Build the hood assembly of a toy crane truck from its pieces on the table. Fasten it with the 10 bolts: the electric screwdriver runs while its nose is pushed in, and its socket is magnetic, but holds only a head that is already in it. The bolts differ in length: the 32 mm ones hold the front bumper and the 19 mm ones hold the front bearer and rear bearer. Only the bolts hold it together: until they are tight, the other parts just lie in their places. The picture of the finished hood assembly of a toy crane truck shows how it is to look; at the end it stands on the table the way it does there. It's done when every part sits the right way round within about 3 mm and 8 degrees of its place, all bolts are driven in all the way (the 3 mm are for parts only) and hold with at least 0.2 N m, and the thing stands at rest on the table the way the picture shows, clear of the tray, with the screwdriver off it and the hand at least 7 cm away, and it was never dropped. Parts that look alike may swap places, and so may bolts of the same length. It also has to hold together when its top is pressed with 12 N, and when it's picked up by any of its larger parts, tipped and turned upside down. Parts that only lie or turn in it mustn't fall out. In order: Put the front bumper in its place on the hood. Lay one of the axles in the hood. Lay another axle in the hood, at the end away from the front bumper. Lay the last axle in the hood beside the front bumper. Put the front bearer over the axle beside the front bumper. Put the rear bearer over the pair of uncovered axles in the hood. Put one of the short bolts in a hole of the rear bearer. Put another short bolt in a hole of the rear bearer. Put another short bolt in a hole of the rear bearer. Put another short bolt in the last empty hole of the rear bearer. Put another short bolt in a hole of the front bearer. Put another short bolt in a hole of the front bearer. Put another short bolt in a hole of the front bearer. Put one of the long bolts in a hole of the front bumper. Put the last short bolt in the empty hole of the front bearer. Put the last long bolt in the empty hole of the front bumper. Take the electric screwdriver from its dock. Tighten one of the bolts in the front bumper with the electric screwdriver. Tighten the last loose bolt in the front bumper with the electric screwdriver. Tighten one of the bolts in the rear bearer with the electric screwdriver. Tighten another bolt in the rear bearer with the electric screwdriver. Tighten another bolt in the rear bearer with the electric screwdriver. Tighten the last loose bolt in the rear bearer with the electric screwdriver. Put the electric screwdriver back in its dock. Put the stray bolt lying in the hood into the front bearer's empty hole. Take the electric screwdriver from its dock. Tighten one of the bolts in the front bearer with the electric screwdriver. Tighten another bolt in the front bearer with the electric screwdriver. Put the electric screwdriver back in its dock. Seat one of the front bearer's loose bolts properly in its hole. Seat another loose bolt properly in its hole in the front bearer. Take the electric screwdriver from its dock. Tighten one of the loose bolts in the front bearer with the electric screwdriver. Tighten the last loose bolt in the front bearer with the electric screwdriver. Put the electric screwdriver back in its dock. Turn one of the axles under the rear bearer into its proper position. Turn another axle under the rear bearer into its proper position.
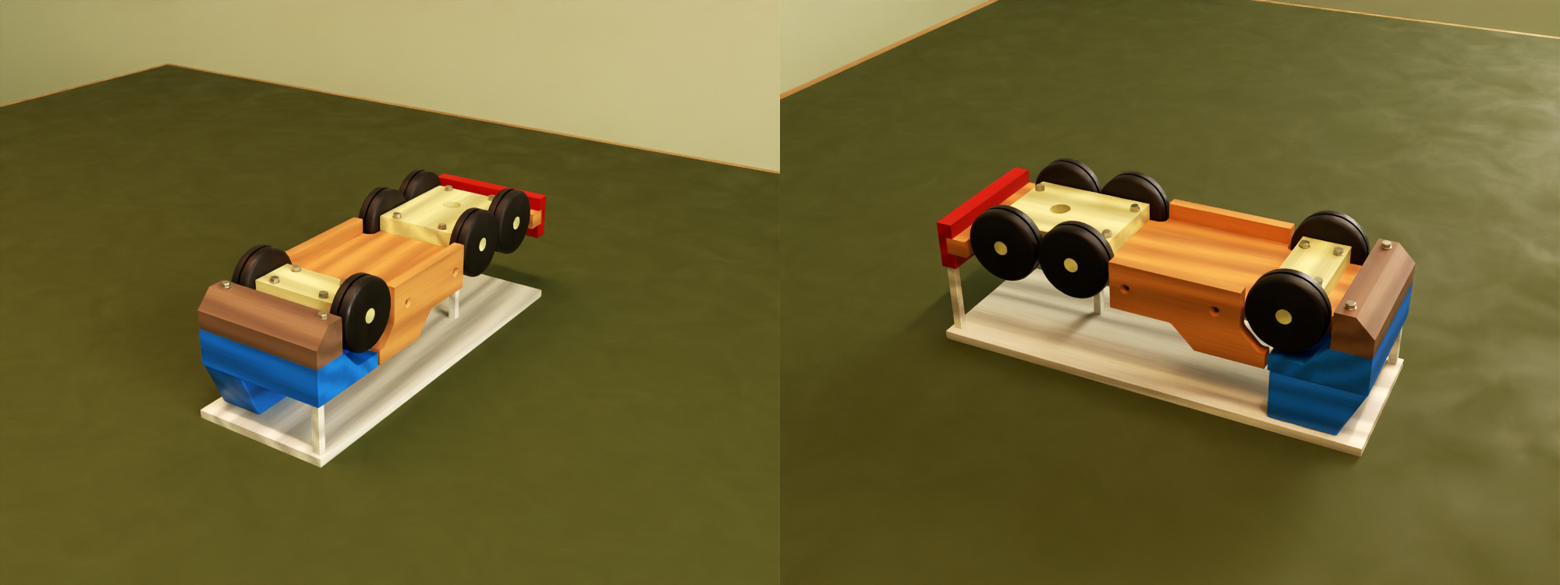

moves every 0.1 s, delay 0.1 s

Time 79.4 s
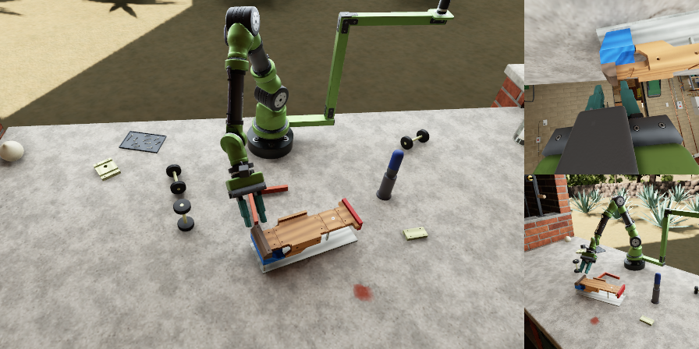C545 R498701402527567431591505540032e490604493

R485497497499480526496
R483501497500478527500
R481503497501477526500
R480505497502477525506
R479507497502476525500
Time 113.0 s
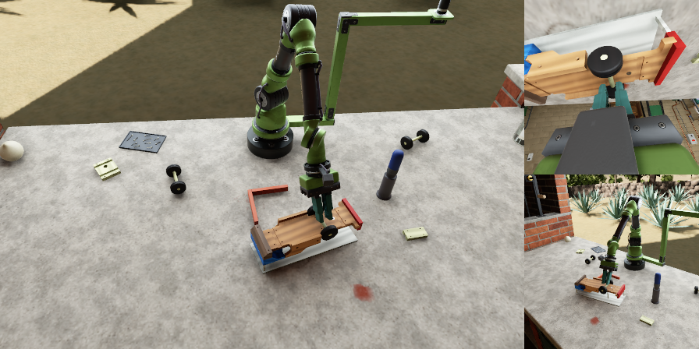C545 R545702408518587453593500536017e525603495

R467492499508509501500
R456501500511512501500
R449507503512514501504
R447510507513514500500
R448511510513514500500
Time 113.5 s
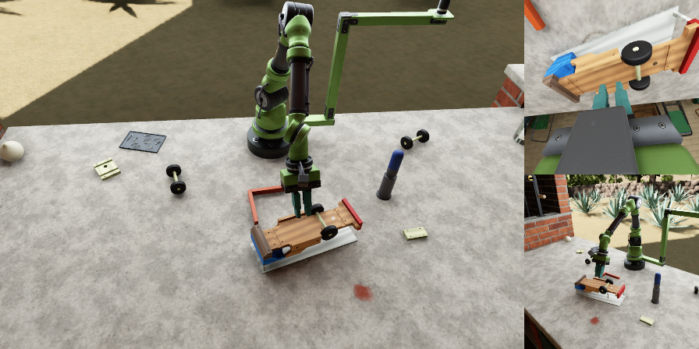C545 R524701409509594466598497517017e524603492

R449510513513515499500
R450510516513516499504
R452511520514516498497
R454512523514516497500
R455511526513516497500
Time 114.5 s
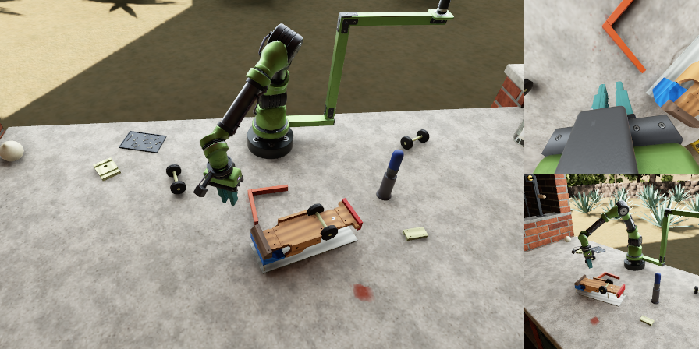C545 R475712434515598510588491454018e513613471

R467510540513520493500
R470510541513520492500
R473510543513520491500
R477511544512521490500
R480512542511522490500
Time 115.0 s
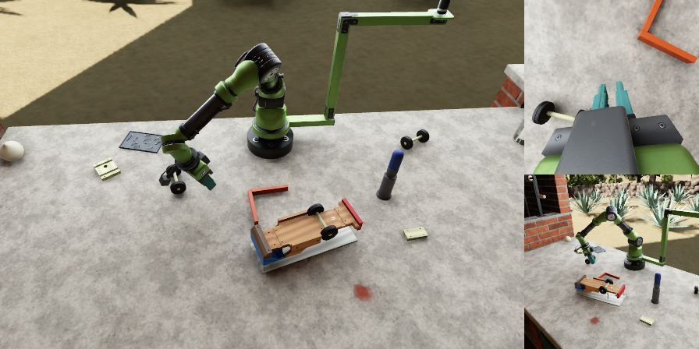C545 R459717456536590523564494423018e496622462

R484513538510520491500
R488512532508517492500
R492510524506513494500
R495508515504508496500
R498505508502504497500
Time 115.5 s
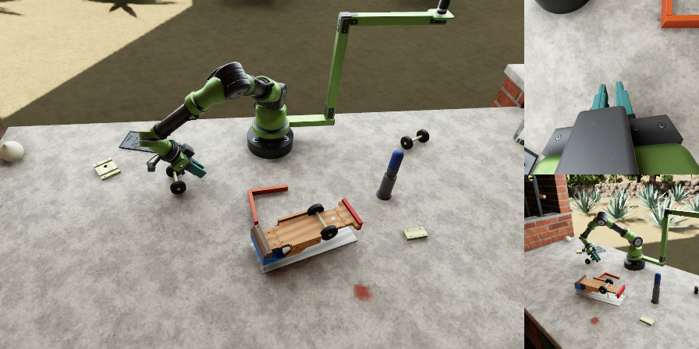C545 R452723472555581521537499407018e482630460

R499502503501502499500
R500501501
hold
hold
hold
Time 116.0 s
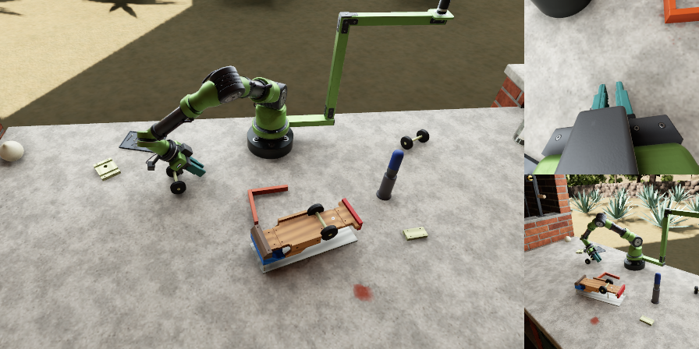C545 R452725474558579521533500406018e480631460

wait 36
R500499500499499500500
R499497499497497501500
R497495499494493502500
R495492498490488503500
R492491496487483504500
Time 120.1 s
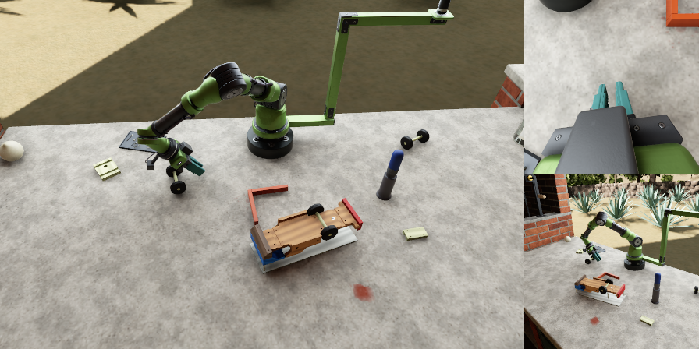C545 R451723474555581520540495409018e481629461

R489492494484478505500
R487493493482474506500
R485494493482472507500
R485496493484472508500
R484497492485472509500
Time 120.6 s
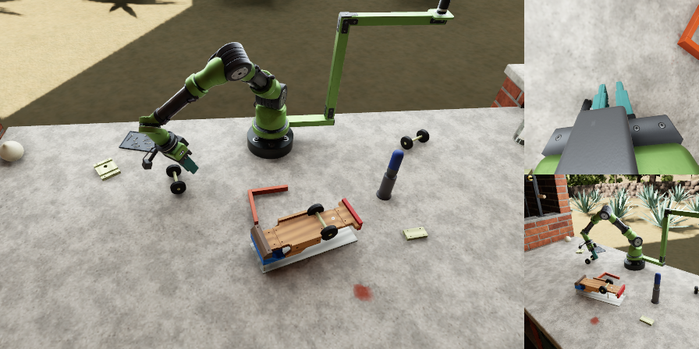C545 R444719471538592514577477440018e484620469

R484498492486471509500
R484498492488471509500
R484499493489470510500
R485499493490470510500
R488499493492471510500
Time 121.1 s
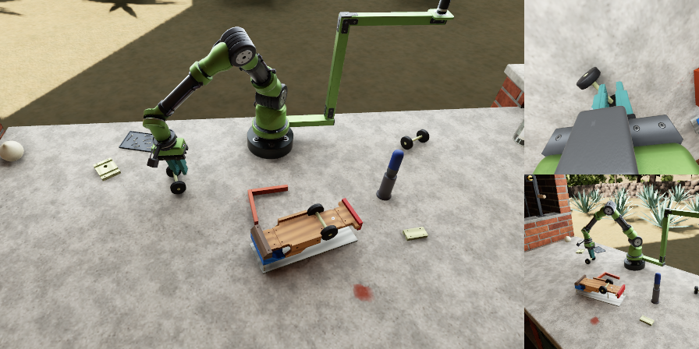C545 R436718467516599506599485495018e486614476

R490499495494475509500
R492500497496480508500
R495500498497487505500
R498500498498493503500
hold
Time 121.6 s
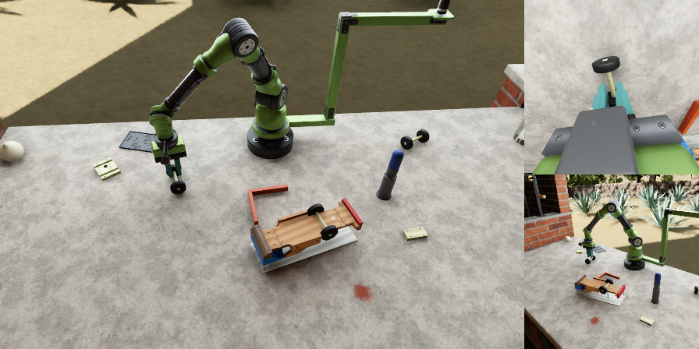C545 R432718464501600500594499533018e488610482

R500500500500499500500
hold
R500500500
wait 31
R500502500
R500505500
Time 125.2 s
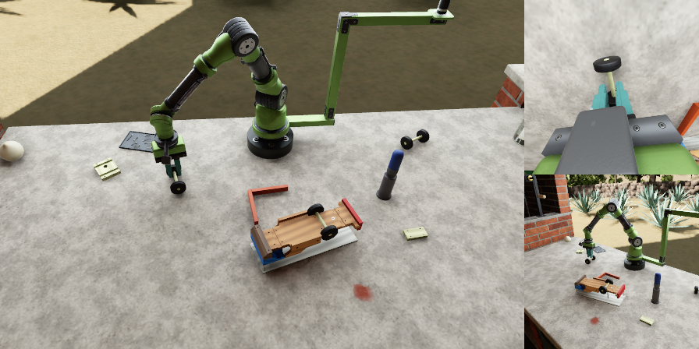C545 R432718464501600500594499534018e488610481

R500510500
R500515500
R503514502
R510509504
R516504506
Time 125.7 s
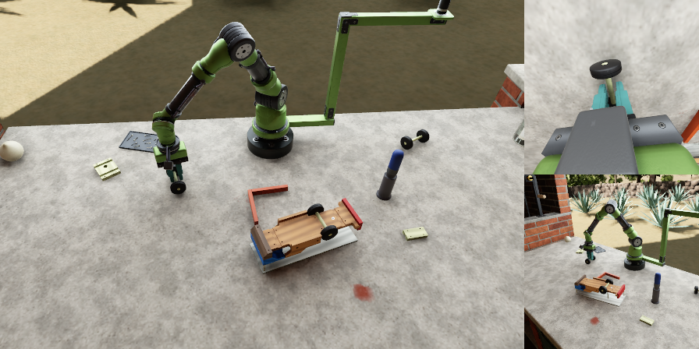C545 R433724465501600500594499534018e486612479

R518501507
R519500507
R519499507
R516499506
R512500504
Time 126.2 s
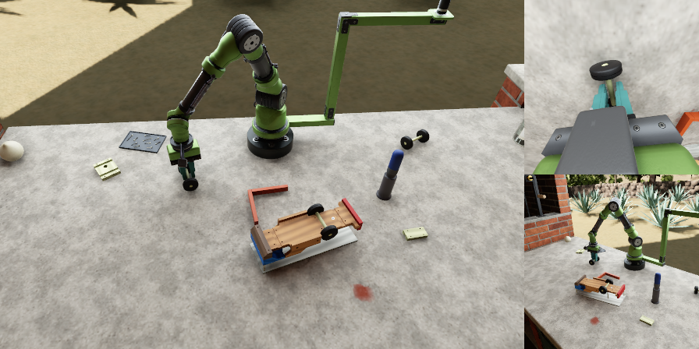C545 R442724469501600500594500534018e491608483

R507500502
R503500501
R501500501
R500500500500500500482
R500500500
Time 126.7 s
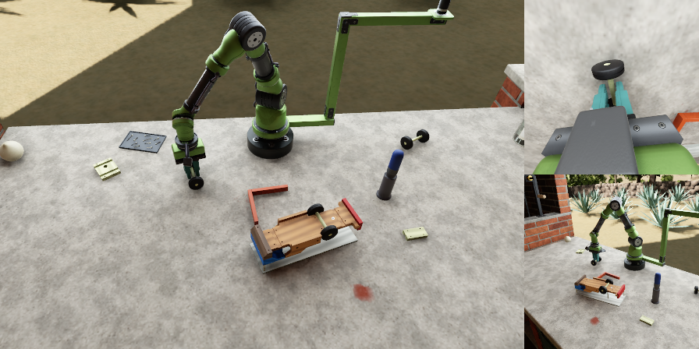C545 R445724469500600500594500534018e492607484

hold
hold
hold
hold
hold
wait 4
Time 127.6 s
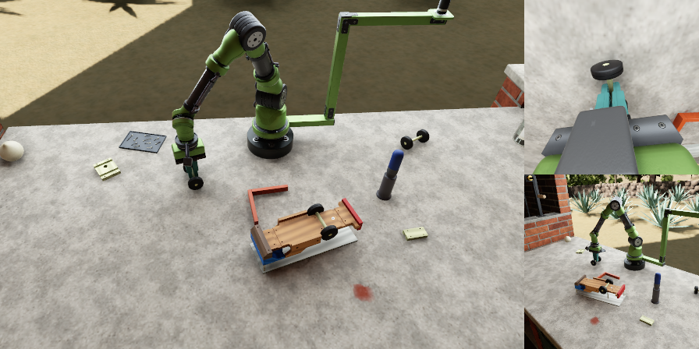C545 R445724469500600500594500534008e492607484

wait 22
R500499500
R500496500
R500490500
R501481498
R503473495
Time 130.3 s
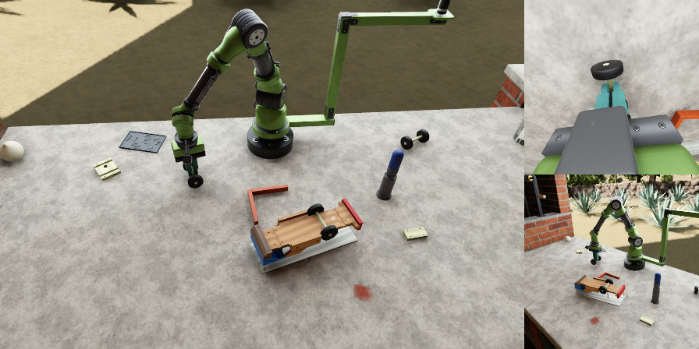C545 R445720469501600500594500534009e495605487

R507467488
R513465479
R520468471
R525472466
R530478464500499500500
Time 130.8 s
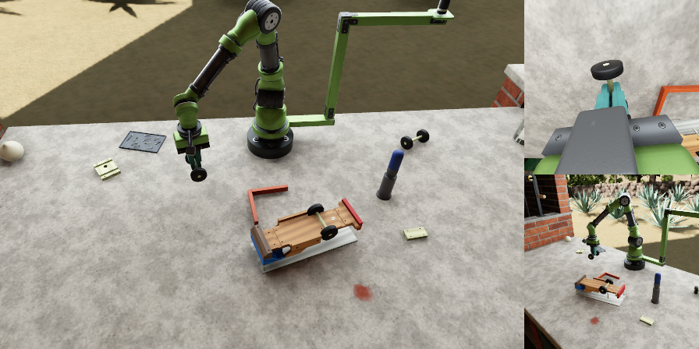C545 R453703457500600500594500534009e503601497

R534482465
R537486465
R538489466
R540492468
R541493471
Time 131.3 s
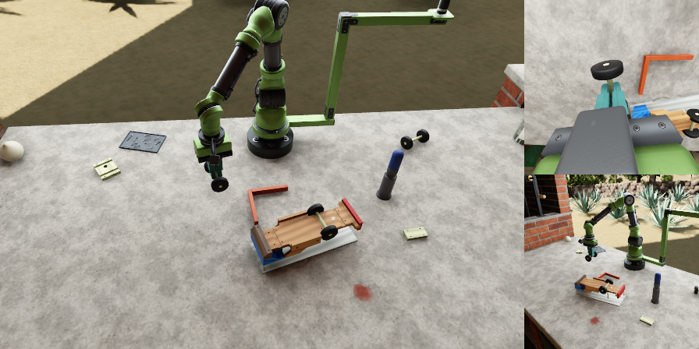C545 R473696439500600500594500534009e508601497

R543494472
R545495474500499499500
R546496476
R546496478
R547497479
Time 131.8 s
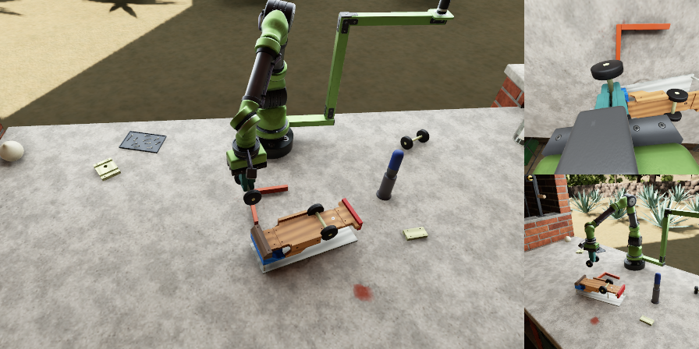C545 R497693425500600500594500535009e514602493

R548498481
R550499484e510504491
R550499487500499500500
R549501489
R551502491
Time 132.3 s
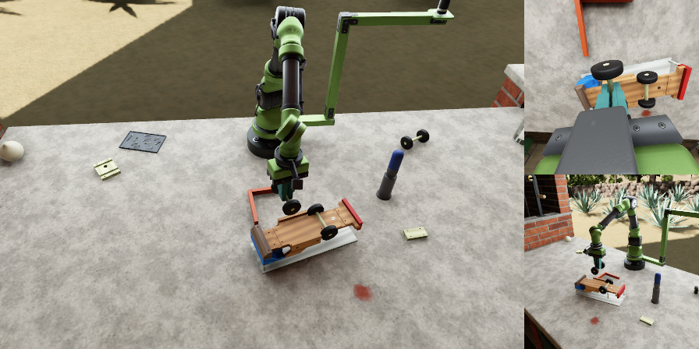C545 R524693417500600501593500536009e521604488

R551504493
R551506495
R550508498
R546509500
R535513501
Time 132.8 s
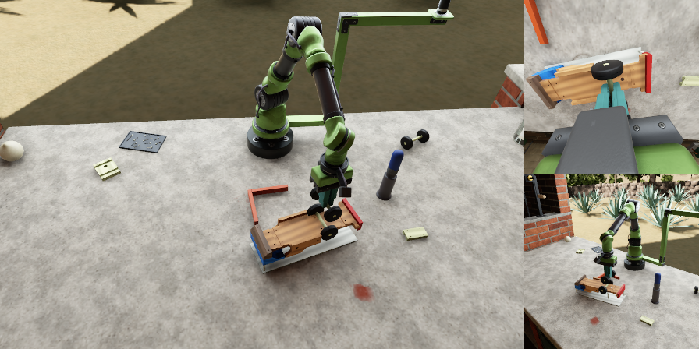C545 R548696415500600501593500536009e529608484

R523516501
R511514501
R503510500
R500505500500499500500
hold
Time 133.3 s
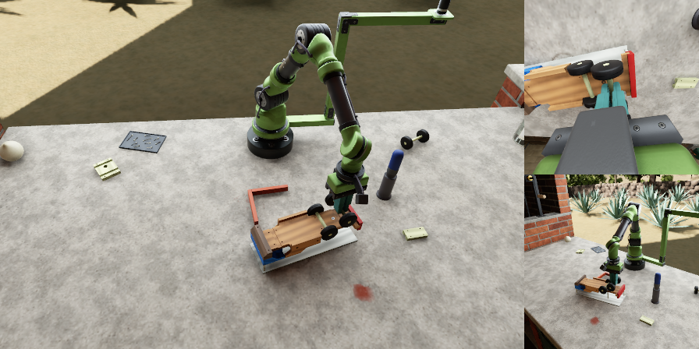C545 R556702415500600501593500536009e534611481

hold
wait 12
R500501500
R500502500
R499503501
R500503501
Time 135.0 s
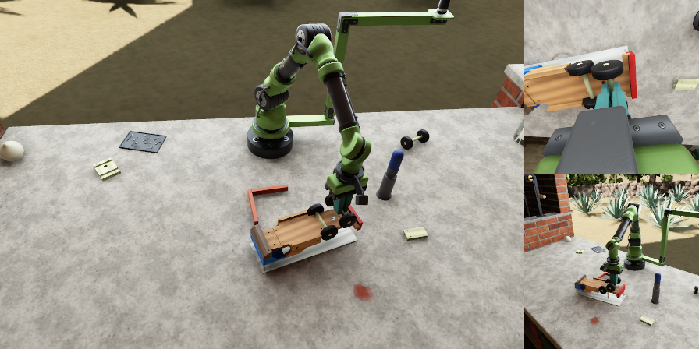C545 R556703415500600501593500537009e534611481

R500503500
R500504500499500500500
R500505500
R501504500
R500504500
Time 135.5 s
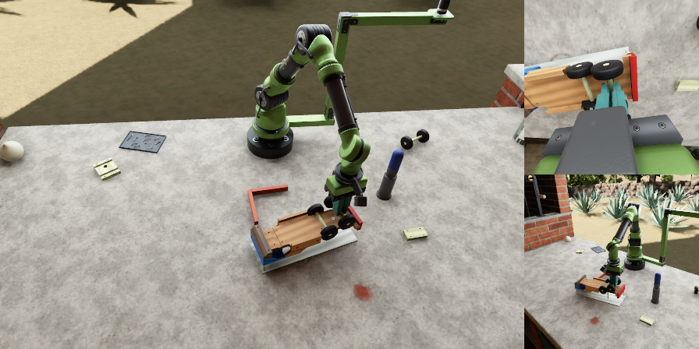C545 R556705415500600500593500537009e535611481

R500505500
R500505500
R500505500
R500504500
R500504500
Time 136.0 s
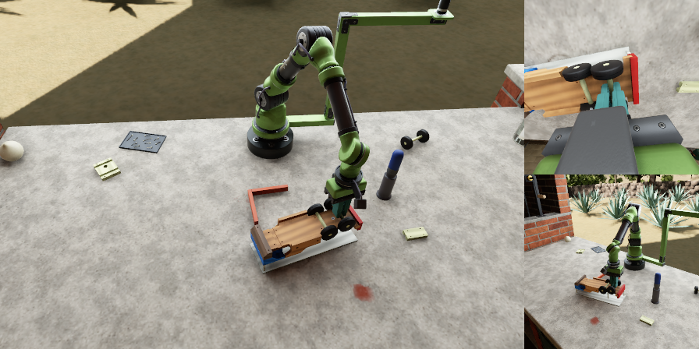C545 R556707415500600500593500537009e535612480

R500505500
R500505500
R500504500
R500502500
hold
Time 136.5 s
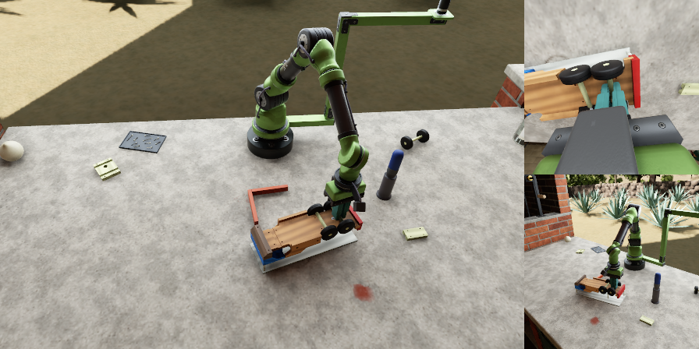C545 R556710415500600500593500537009e536613479

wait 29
R500500500500500500514
R500500500500500500508
hold
hold
hold
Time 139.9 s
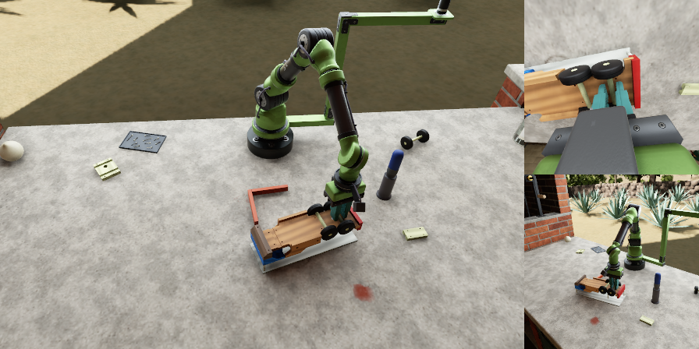C545 R556710415500600500593500537023e536613479

hold
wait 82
R500499500
R500495500
R500489500
R500482500
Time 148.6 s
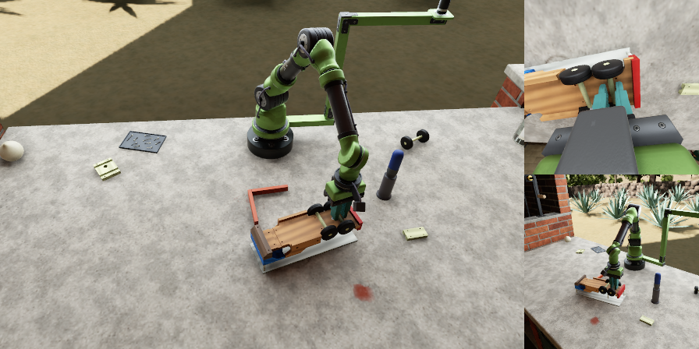C545 R556709415500600500593500537017e535612480

R500475501500499500500
R502468501500495499500
R506463502498489499500
R512459505496481499500
R519458510495475499500
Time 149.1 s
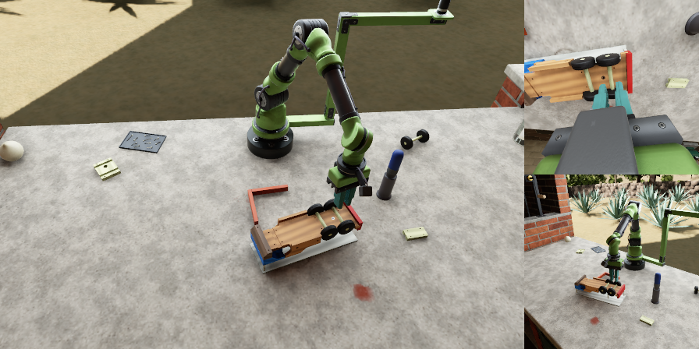C545 R558692416501600497588500547017e531607487

R525461515495472499500
R531466518494469499504
R536471521493468500500
R538476523493468501500
R540481525492468501500
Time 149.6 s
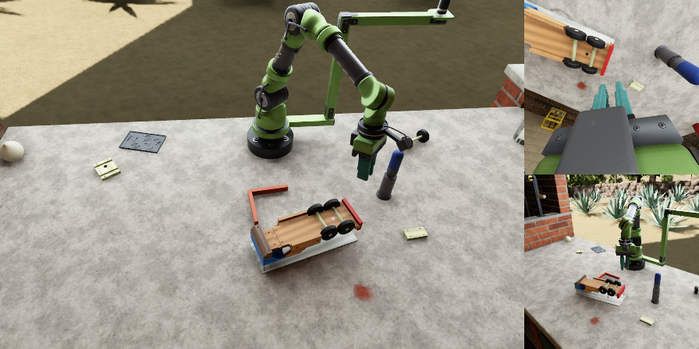C545 R572675424506599489555506583017e528603495

R541486526492468502500
R542490528492469502497
R542493530491470503500
R541495531491470503500
R541498531491470504507
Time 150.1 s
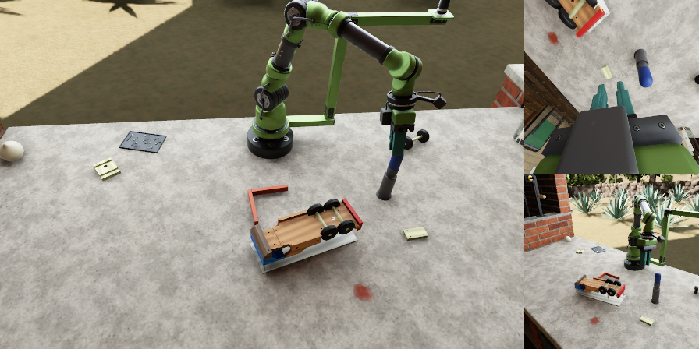C545 R596667440512597478494523597021e529602502

R540501531490471505500
R539503532490472505500e511503500
R538505532490472506500
R537508532490472506500e514506496
R537511533490473506500e516507494
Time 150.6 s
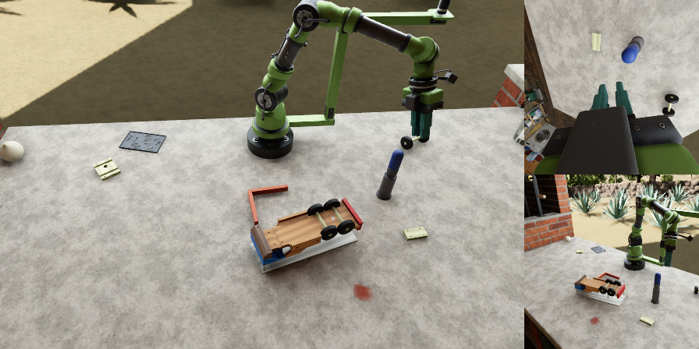C545 R615668455516594469448535578018e534603503

R535513531490474507500e519509491
R534516533489474508500e522512492
R533520533489474508500e524514492
R531524534489475508500e526517491
R529526533489476508500e529520490
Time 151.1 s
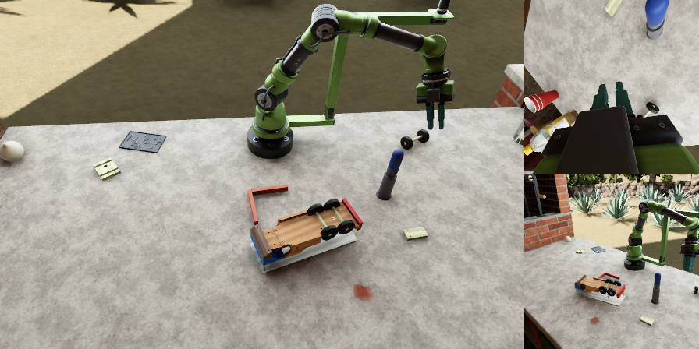C545 R634676473521589460414536535018e545609499

R528529531489476509500e531524491
R527532529489477509500e532527493
R524535527489479509500e532530494
R520538524490480508500e530532495
R518541520490481508500e528534495
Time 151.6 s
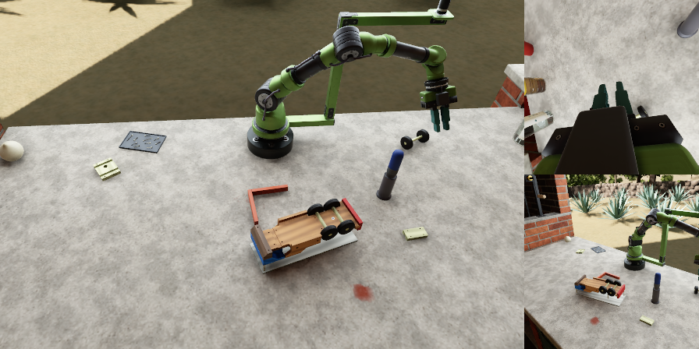C545 R649694491525584452403521485018e565626494

R515544517491483508500e527537495
R511545513492485507500e524539494
R508543509493488506500e519537493
R505537505495491504500e514532494
R503529503497494503500e509524495
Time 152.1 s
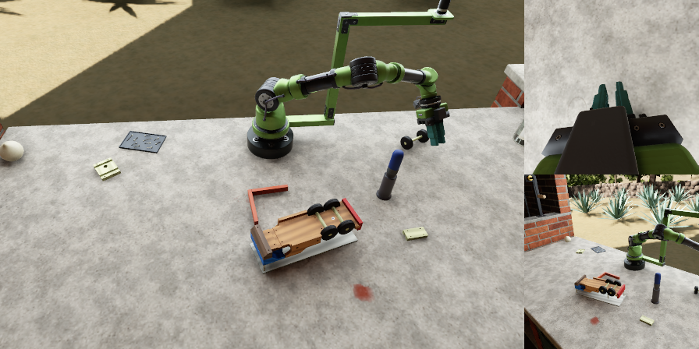C545 R656717498528580447410503457018e577646491

R501519501498496502500
R500511500499498501500e503510497
hold
hold
hold
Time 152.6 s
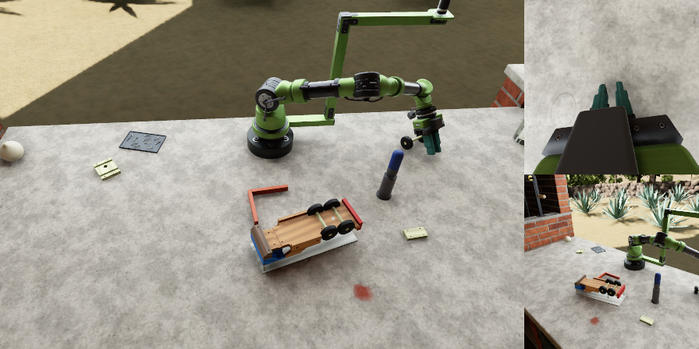C545 R656725498529579446412500453018e578650490

hold
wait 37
R500499500499498501500
R499498501499496503500e499501497
R497495504499492507500e499502495
R495493506499487511500
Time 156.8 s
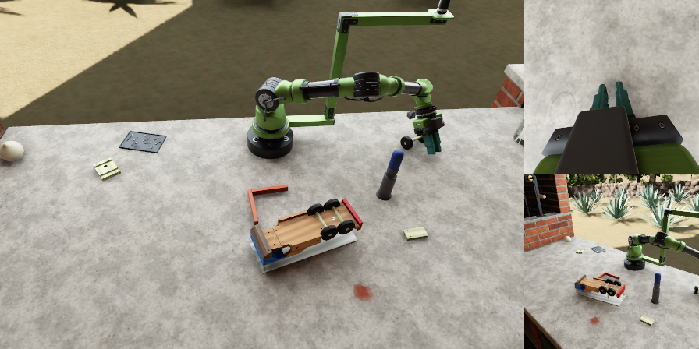C545 R656724499529580447414497449018e578651489

R494491508498482514500
R493491509497478516500
R492493511498475518500
R491494512498474518500e497494498
R491494512498473518500
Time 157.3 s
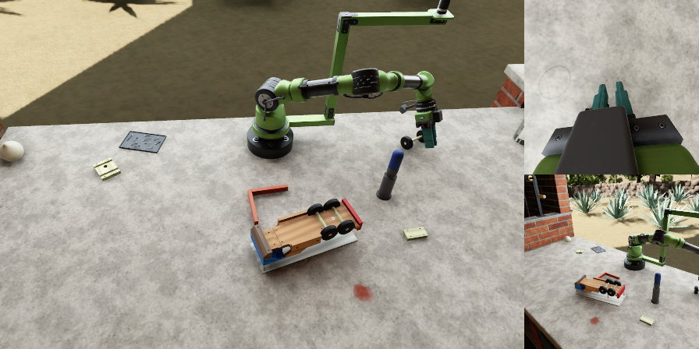C545 R652720503525585453439476424018e576646489

R491495512499472517500
R492496512500472516500
R492497512500472516500
R492497513500472515500
R491498514500471514500e498499498
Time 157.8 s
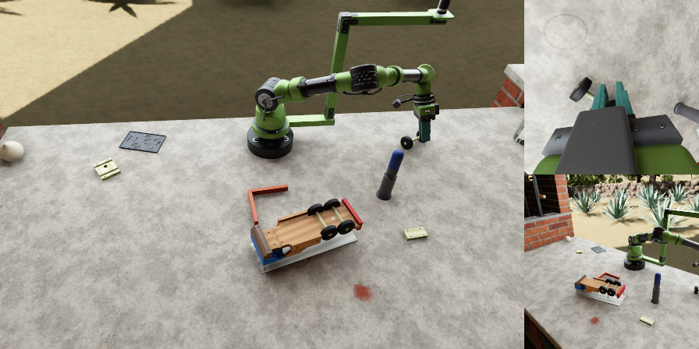C545 R648718509519591463494464407018e575643489

R492501512500473512500
R493503510501477510500
R495502508501483507500
R497502505501489504500
R498502503500495502500
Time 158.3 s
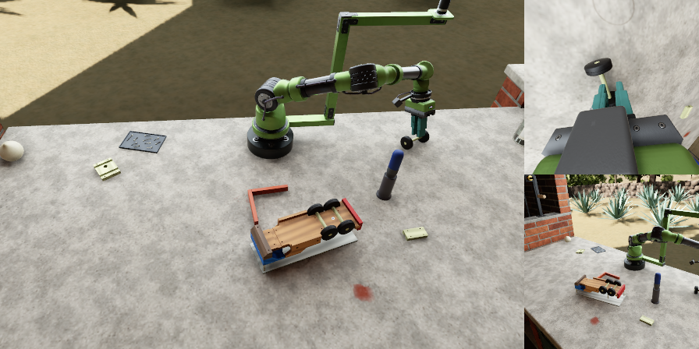C545 R644718516515595472543468416018e574643488

R499501501500498501500
hold
hold
hold
hold
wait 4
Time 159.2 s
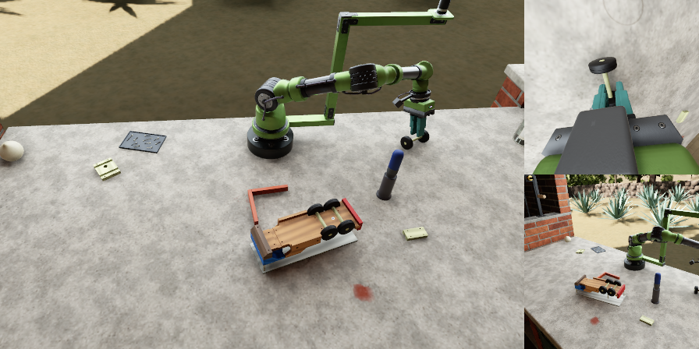C545 R643718516515595473546469417018e574643488

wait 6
R500503500
R500506500
R500511501
R500514501
R502513496
R506509490
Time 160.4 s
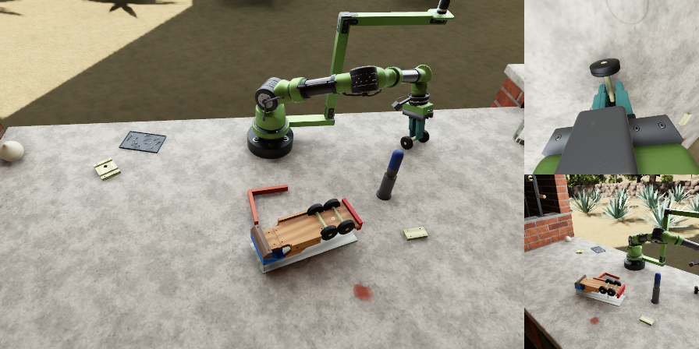C545 R643723516515595473546469417018e575645488

R508504485
R509500484
R509499483e500506494
R509500483
R508500487
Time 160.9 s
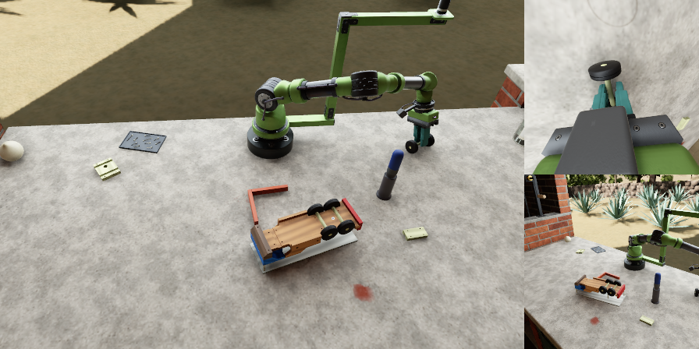C545 R648725508515595473546469417018e575648485

R506500491
R503500495
hold
hold
R500500501500500500482
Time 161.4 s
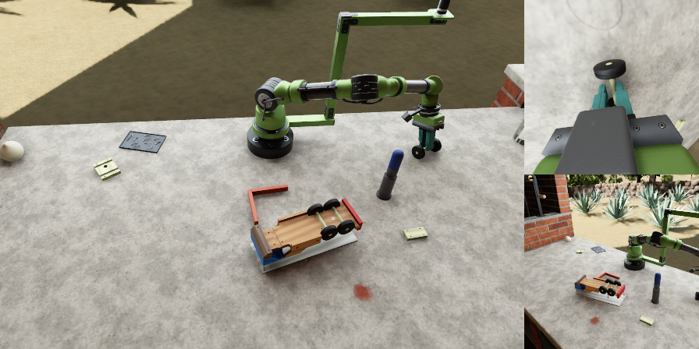C545 R650725505515595473546469417018e575649485

hold
hold
hold
hold
hold
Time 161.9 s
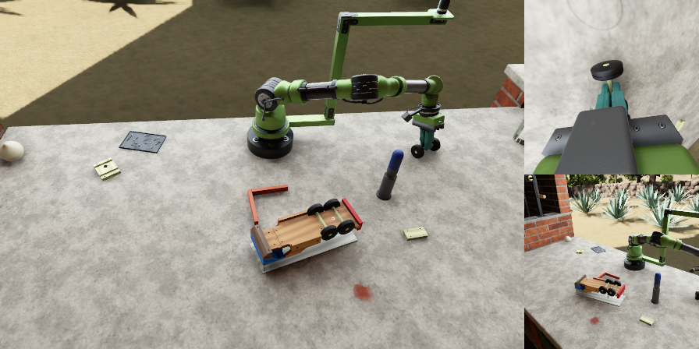C545 R650724505515595473546469417008e576649485

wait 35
R500498500
R500494500
R499488498
R498480495500501500500
R496472489500502501500
